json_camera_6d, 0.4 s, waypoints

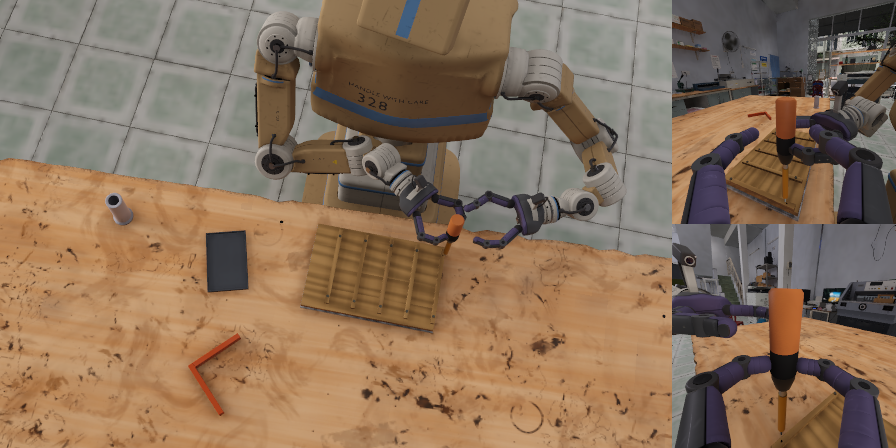R 260 24 1685, 67 71 -24, -74 62 -26, 23, tips 0 -20 130, 0 19 130. L 300 0 1653, -98 18 -9, -20 -91 35, 58, tips 0 38 146, 0 -37 146. Base. Camera 1742, 2 -37 -93
{"right": {"position": [0.260, 0.024, 1.685], "rotation": [0.036, -0.349, -0.937, -0.745, 0.616, -0.257], "gripper": 0.023, "thumb": [0.000, -0.020, 0.130], "index": [0.000, 0.019, 0.130]}, "left": {"position": [0.300, 0.000, 1.653], "rotation": [0.020, -0.362, -0.932, -0.203, -0.914, 0.350], "gripper": 0.058, "thumb": [0.000, 0.038, 0.146], "index": [0.000, -0.037, 0.146]}, "base": [0.000, 0.000, 0.000]}

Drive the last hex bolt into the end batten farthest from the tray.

{"right": {"position": [0.257, 0.030, 1.690], "rotation": [0.058, -0.314, -0.948, -0.746, 0.618, -0.250], "gripper": 0.008, "thumb": [0.000, -0.007, 0.123], "index": [0.000, 0.001, 0.120]}, "left": {"position": [0.271, 0.009, 1.653], "rotation": [0.019, -0.362, -0.932, -0.204, -0.914, 0.351], "gripper": 0.051, "thumb": [0.000, 0.036, 0.146], "index": [0.000, -0.035, 0.147]}, "base": [0.000, 0.000, 0.000]}
